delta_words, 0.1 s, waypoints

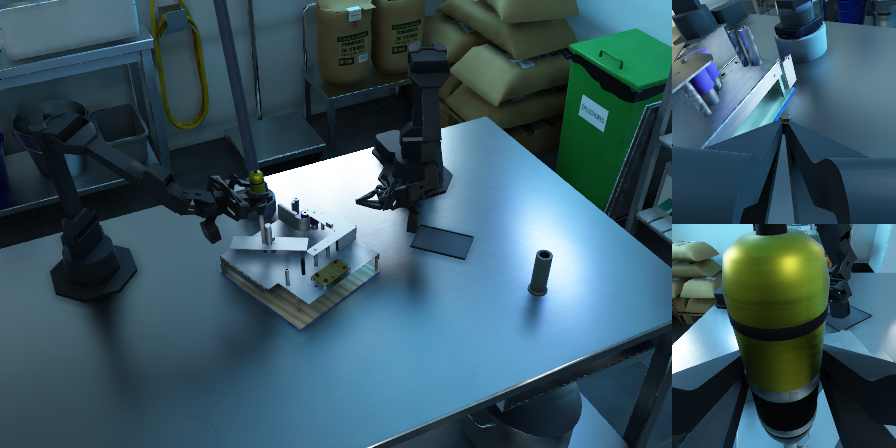R -194 1071 1456, 78 29 56, 58 -1 -81, 34. L 47 1209 1595, -90 40 16, 29 29 91, 2. Camera 1308, -1 63 78, 100 1 0

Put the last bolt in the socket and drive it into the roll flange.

R right 0 tipaway 0 close 5 L right 0 close 2
